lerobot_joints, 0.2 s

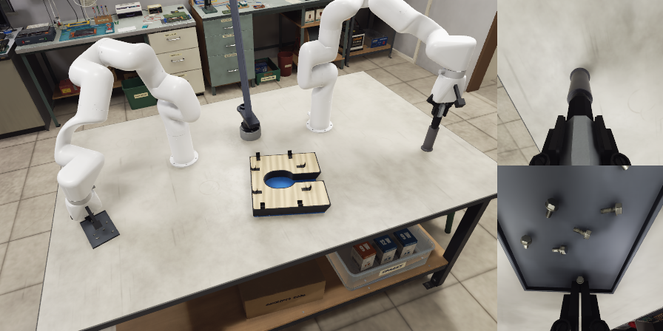R joints -48 20 -4 127 -29 42 -52, 291 -719 32, -33 -14 -93, 40 -92 0, 2. L joints -1 5 -45 119 4 58 -64, 396 668 192, 0 0 -100, -27 -96 0, 29. Camera 1276 -384 923, -74 21 -64, 32 95 -6
{"right_j1.pos": -47.9, "right_j2.pos": 20.4, "right_j3.pos": -4.3, "right_j4.pos": 126.8, "right_j5.pos": -29.1, "right_j6.pos": 42.0, "right_j7.pos": -52.0, "right_grip.pos": 2, "left_j1.pos": -1.0, "left_j2.pos": 4.8, "left_j3.pos": -45.2, "left_j4.pos": 119.1, "left_j5.pos": 3.9, "left_j6.pos": 57.6, "left_j7.pos": -63.7, "left_grip.pos": 32}

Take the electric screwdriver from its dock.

{"right_j1.pos": -48.1, "right_j2.pos": 16.5, "right_j3.pos": -3.3, "right_j4.pos": 129.0, "right_j5.pos": -27.7, "right_j6.pos": 42.8, "right_j7.pos": -54.4, "right_grip.pos": 0, "left_j1.pos": -0.8, "left_j2.pos": 3.4, "left_j3.pos": -45.2, "left_j4.pos": 117.7, "left_j5.pos": 2.7, "left_j6.pos": 60.1, "left_j7.pos": -62.9, "left_grip.pos": 0}
